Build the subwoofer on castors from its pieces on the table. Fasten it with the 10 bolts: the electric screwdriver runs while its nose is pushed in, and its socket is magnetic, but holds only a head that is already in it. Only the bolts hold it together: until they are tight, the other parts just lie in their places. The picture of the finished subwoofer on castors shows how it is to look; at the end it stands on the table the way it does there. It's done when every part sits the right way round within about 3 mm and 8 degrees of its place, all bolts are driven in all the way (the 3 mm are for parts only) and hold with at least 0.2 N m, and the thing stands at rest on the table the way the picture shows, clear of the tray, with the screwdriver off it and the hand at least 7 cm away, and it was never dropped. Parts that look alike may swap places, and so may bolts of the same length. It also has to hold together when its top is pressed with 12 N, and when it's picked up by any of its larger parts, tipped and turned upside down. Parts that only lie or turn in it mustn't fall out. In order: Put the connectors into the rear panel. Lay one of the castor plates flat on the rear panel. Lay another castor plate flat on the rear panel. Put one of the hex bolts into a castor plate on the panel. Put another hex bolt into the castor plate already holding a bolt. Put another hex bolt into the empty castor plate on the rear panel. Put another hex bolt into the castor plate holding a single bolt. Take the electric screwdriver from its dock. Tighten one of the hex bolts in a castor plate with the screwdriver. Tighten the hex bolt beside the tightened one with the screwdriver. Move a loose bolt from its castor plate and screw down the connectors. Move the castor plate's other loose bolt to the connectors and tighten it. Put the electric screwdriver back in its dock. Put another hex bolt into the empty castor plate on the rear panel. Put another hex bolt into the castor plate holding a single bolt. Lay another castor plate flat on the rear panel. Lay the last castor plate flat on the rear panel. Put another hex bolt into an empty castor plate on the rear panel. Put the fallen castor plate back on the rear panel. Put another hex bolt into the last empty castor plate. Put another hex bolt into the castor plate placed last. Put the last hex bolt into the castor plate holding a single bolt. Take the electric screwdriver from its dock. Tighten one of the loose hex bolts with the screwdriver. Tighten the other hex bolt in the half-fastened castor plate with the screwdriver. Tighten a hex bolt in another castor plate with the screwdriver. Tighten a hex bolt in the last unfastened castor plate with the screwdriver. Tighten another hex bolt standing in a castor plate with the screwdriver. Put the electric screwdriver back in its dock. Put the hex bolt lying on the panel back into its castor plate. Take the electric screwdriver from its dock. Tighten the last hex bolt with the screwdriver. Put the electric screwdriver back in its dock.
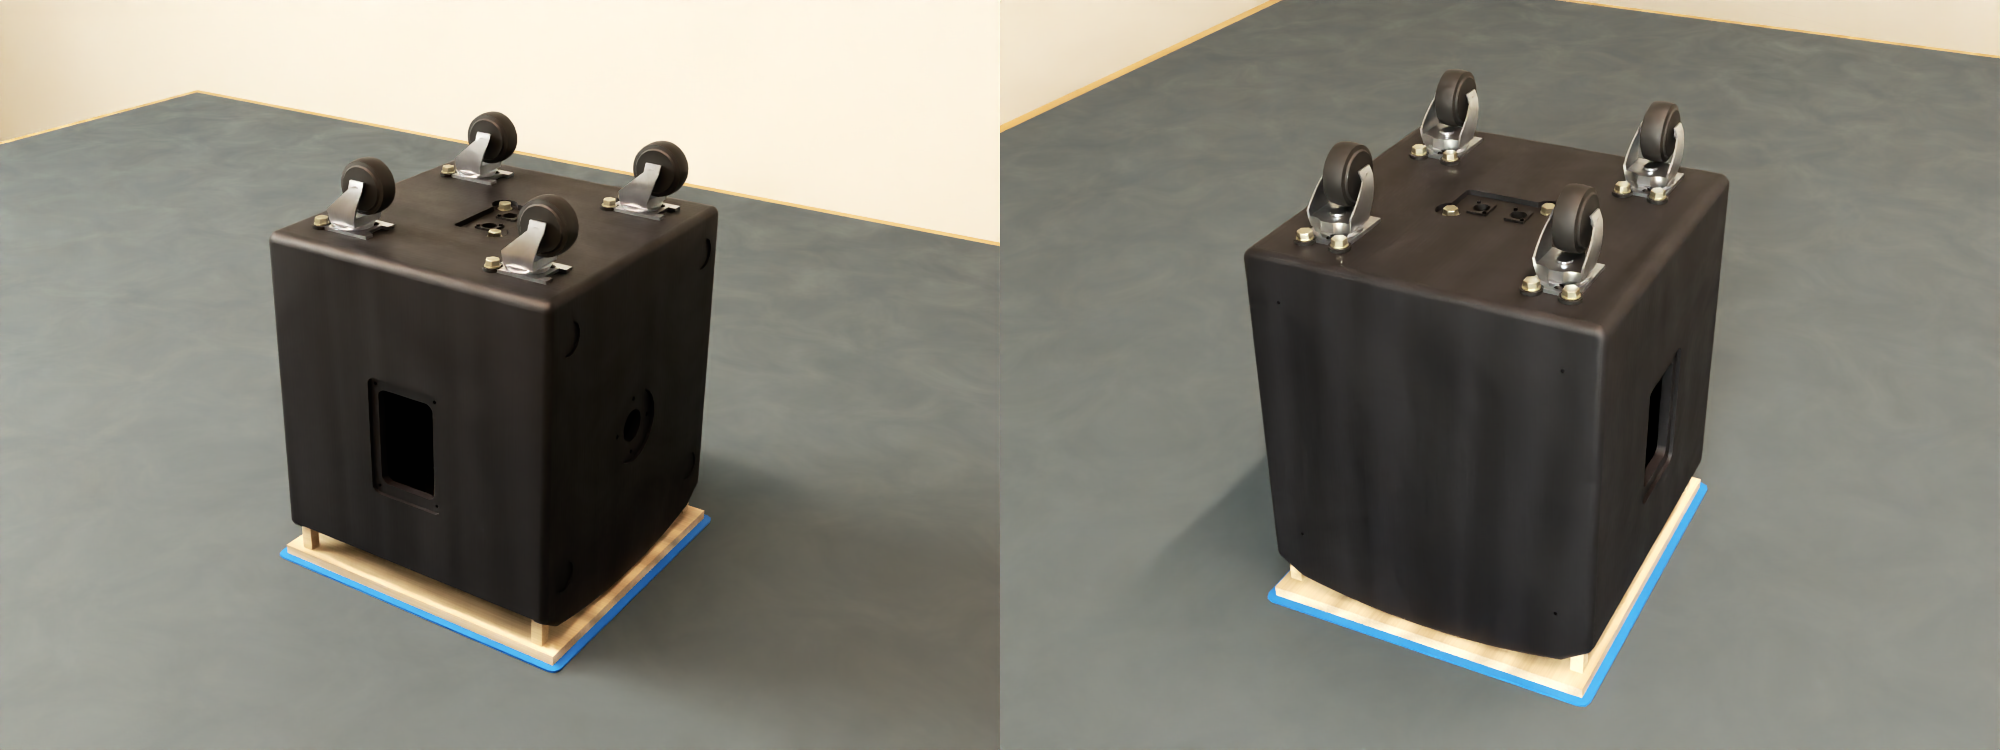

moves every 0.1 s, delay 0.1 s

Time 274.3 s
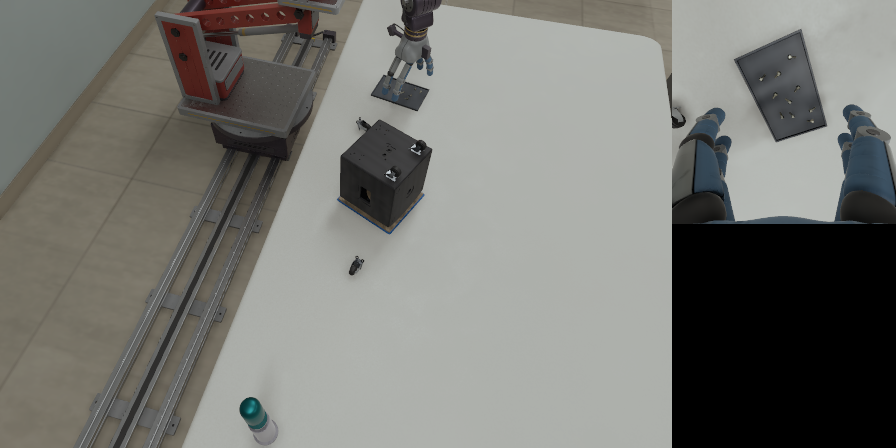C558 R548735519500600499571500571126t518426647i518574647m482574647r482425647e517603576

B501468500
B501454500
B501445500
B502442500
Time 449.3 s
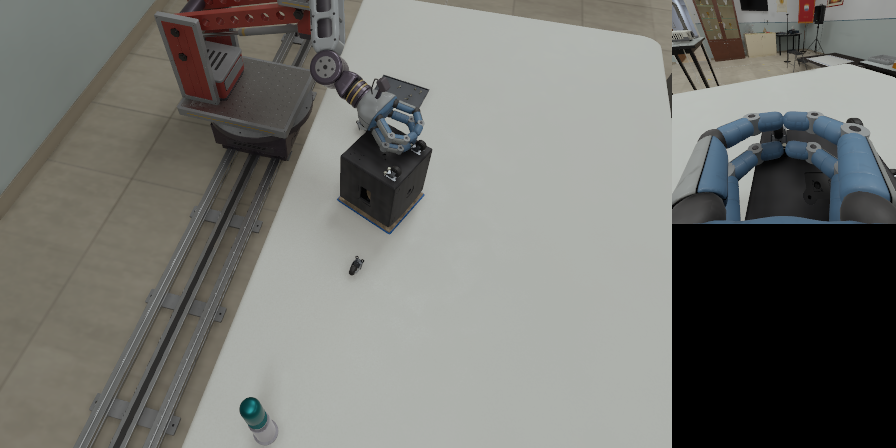C558 R542701430575527440438499422000t519493630i518507629m482509631r482491631e489631546

Ri500499500
hold
Rt500499500
Rt500499500
Rt499500500
Rt500501500
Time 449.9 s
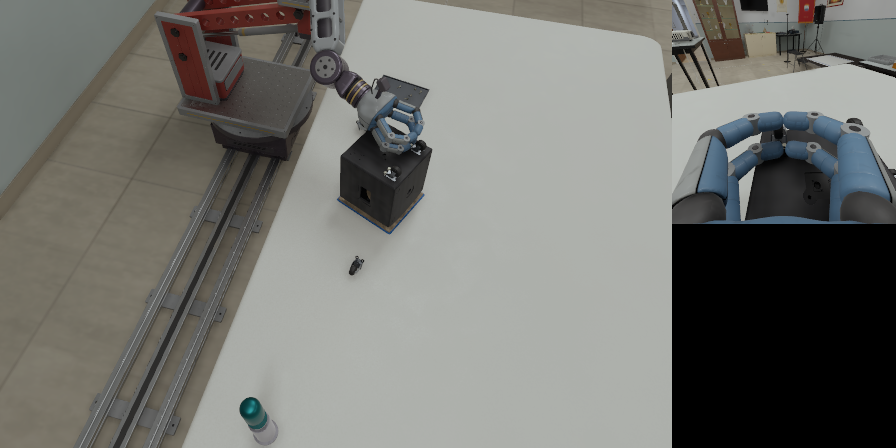C558 R542701430575527440438499422000t518492630i518507630m482509631r482491631e489631546

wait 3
R500501500
R499502500
R500503500
hold
R501501500
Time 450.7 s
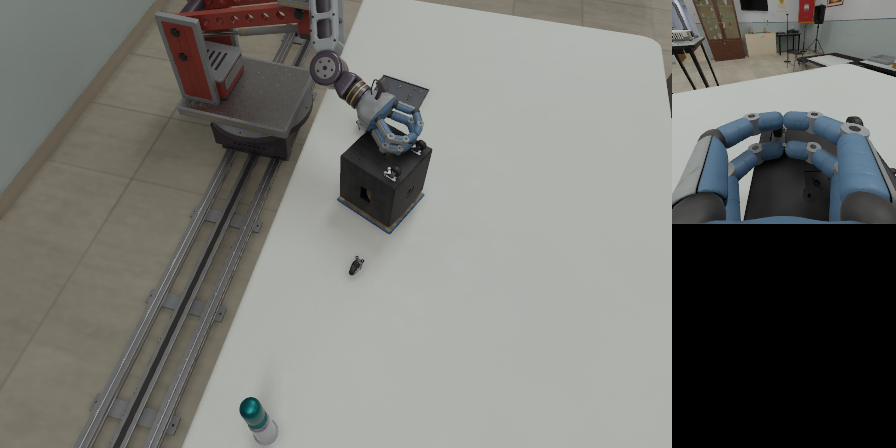C558 R542701430575527440438499422000t518493630i518507630m482509631r482491631e489631546

hold
hold
hold
hold
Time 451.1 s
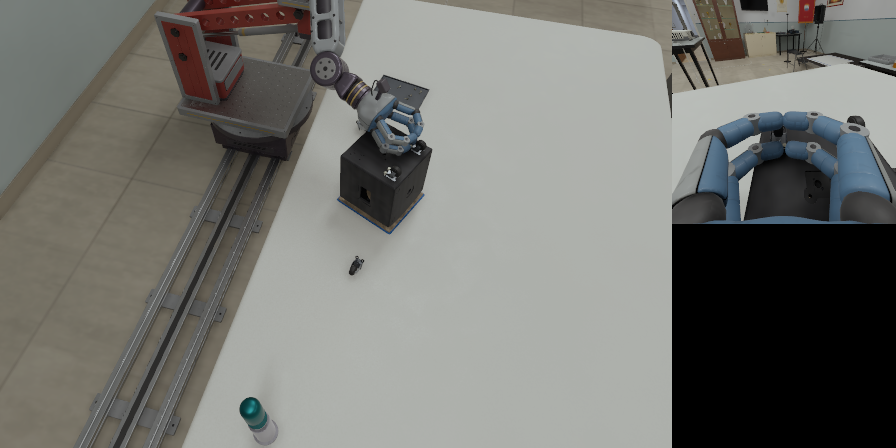C558 R542702430575527440438499422000t518493630i518507630m482509631r482491631e489631546

hold
hold
hold
hold
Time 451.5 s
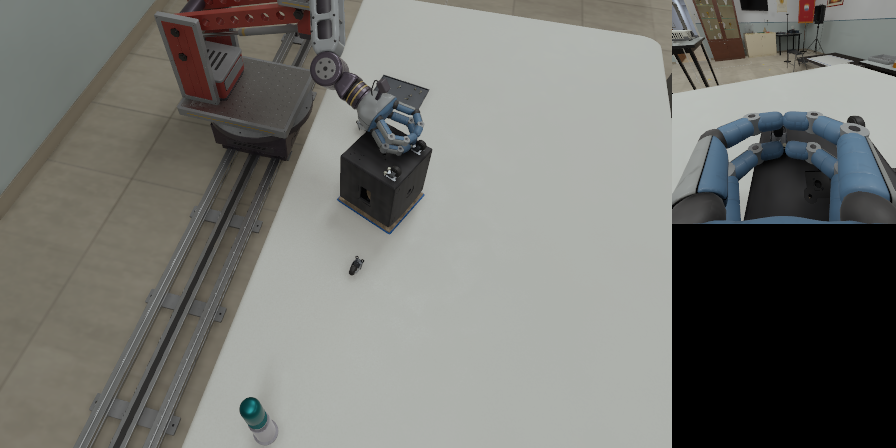C558 R542702430575527440438499422000t518493630i518507630m482509631r482491631e489631546

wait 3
R500501500
hold
R500501500
hold
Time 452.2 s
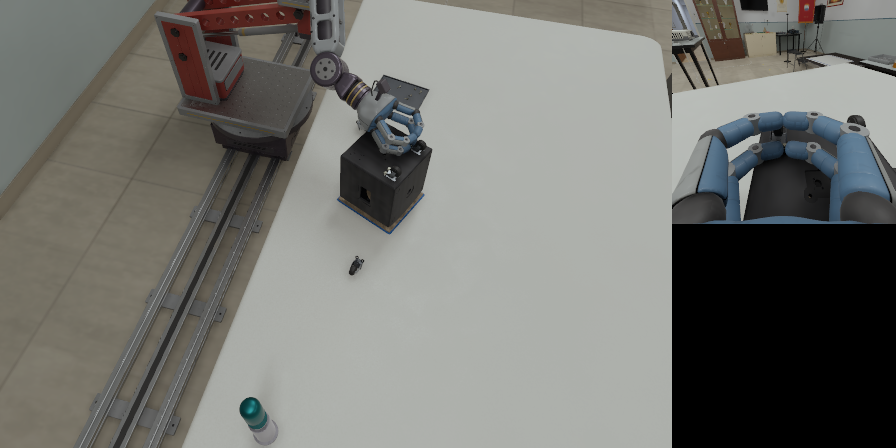C558 R542702430575527440438499422000t518493630i518507630m482509631r482491631e489631545

hold
hold
hold
hold
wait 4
